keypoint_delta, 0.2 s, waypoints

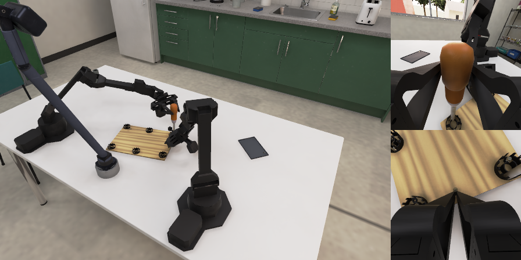R -126 851 966, -48 84 26, 55 5 84, 2. L -97 707 1049, 64 16 -75, -76 -3 -65, 37. Camera 1633, 0 62 79, 100 0 0

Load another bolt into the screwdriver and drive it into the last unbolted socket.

R500500500503500504498500496 L500500500504500504496500497
